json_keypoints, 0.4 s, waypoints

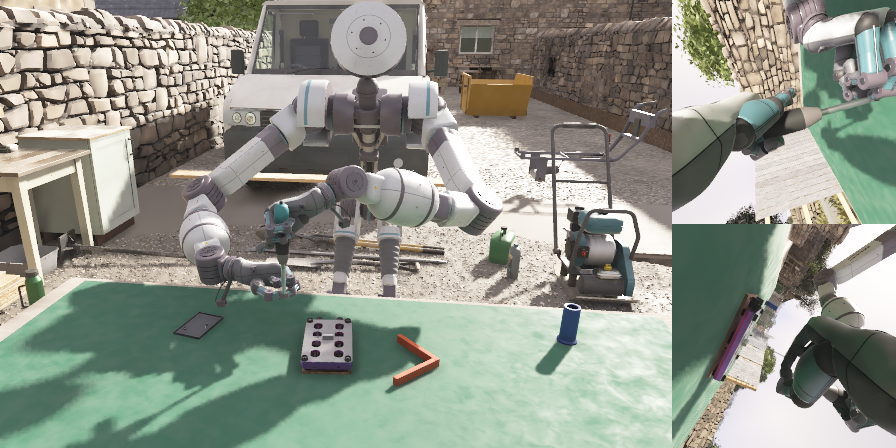R 843 -137 128, 82 57 -1, -57 82 8, 0, tips 25 50 133, 28 64 135, 9 55 82. L 904 -146 275, 91 -12 -40, 12 99 -3, 0, tips 84 -119 98, 30 -39 90, 7 -40 73. Base. Camera 1922 126 689, -94 -12 -33, -13 99 0
{"right": {"points": [744.6, -205.9, 129.6, 848.7, -145.4, 127.5, 837.3, -129.0, 129.1], "thumb": [25.2, 49.8, 133.0], "index": [28.0, 64.1, 134.7], "middle": [8.7, 54.8, 81.8]}, "left": {"points": [795.1, -130.9, 322.7, 905.3, -135.8, 274.4, 902.9, -155.7, 275.1], "thumb": [84.1, -118.6, 97.5], "index": [30.4, -38.8, 89.8], "middle": [7.2, -40.3, 72.9]}, "base": [0.0, 0.0, 0.000]}

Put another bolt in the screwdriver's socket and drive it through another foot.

{"right": {"points": [744.0, -205.9, 129.8, 848.0, -145.4, 126.9, 836.6, -129.0, 128.4], "thumb": [25.0, 52.3, 131.4], "index": [28.7, 61.4, 133.8], "middle": [8.7, 54.9, 81.7]}, "left": {"points": [795.1, -129.9, 325.4, 904.8, -135.8, 276.0, 902.2, -155.6, 276.7], "thumb": [82.9, -118.3, 97.8], "index": [31.1, -38.8, 82.5], "middle": [7.2, -44.8, 72.0]}, "base": [-0.1, -0.1, 0.000]}
